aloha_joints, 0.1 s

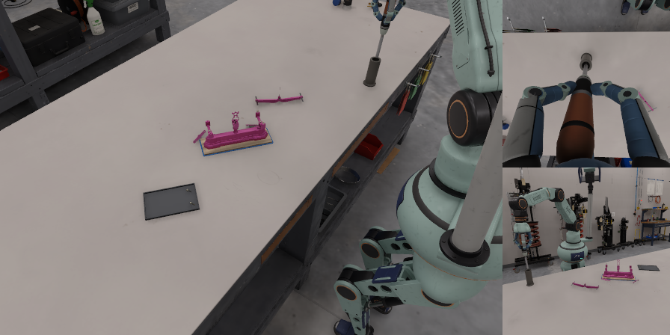R joints 51 36 69 6 69 -112, 373 -467 258, -1 -2 -100, 50 86 -3, 22, tips 0 -25 145, 14 7 144, -14 6 144. Torso joints 253. Base. Camera -13 787 836, 42 -55 -73, -80 -60 -1
[0.887, 0.622, 1.198, 0.099, 1.210, -1.959, 0.15, 0.000, -0.025, 0.145, 0.014, 0.007, 0.144, -0.014, 0.006, 0.144, 0.253, 0.000, 0.000, 0.000]

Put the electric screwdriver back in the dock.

[0.886, 0.624, 1.205, 0.099, 1.200, -1.959, 0.05, 0.000, 0.005, 0.128, -0.010, -0.012, 0.125, 0.008, -0.013, 0.125, 0.253, 0.000, 0.000, 0.000]
